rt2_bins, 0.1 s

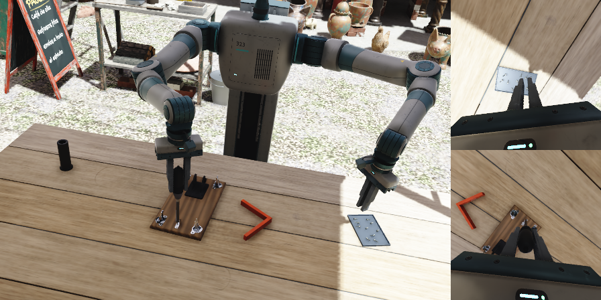R 780 -121 183, 0 0 -100, 46 -89 0, 33. L 597 462 94, -7 -7 -100, -78 -61 10, 11. Base. Camera 1760 149 982, -83 -12 -54, -19 98 8

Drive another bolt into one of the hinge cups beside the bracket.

0 128 128 128 128 128 128 210 128 134 119 132 127 134 234 128 128 128
